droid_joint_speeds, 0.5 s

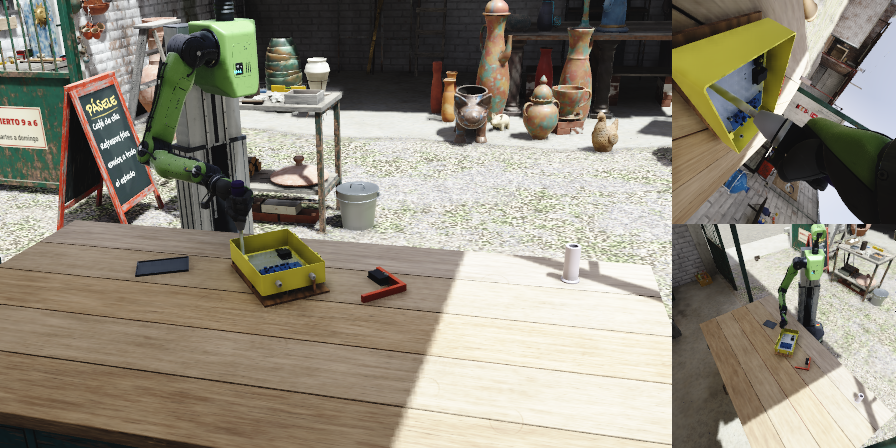R joints -3 30 95 -16 -61, 578 -392 948, 73 -67 -14, 65 74 -14, 0, tips 37 65 102, 19 35 72, 5 34 71, -9 29 67. Torso joints 773. Base. Camera 2009 -1397 1590, -67 64 -37, 70 71 -3

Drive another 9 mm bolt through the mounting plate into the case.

[0.00, 0.00, 0.00, 0.00, 0.00, 1.00, 0.000, 0.000, 0.000, 0.000, 0.000, 0.000, 0.000, 0.000, 0.000, 0.000, 0.000, 0.000, 0.000, 0.000, 0.000, 0.000]
